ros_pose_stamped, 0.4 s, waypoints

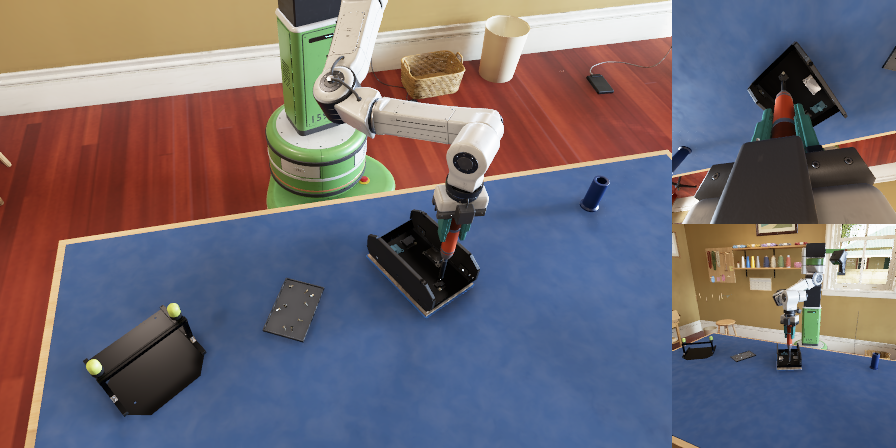R 917 -137 959, -1 0 -100, -35 -94 0, 30. Base. Camera 1461 -676 1819, -59 29 -75, 45 90 0
pose: {position: {x: 0.9169, y: -0.1370, z: 0.9590}, orientation: {x: 0.984, y: -0.179, z: -0.003, w: 0.000}}
gripper: {position: 0.0298}
base: {forward: 0.0000, left: 0.0000, turn_left: 0.000}

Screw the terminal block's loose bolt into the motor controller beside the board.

pose: {position: {x: 0.8943, y: -0.1697, z: 0.9593}, orientation: {x: 0.984, y: -0.179, z: -0.006, w: -0.001}}
gripper: {position: 0.0000}
base: {forward: 0.0001, left: 0.0000, turn_left: 0.000}
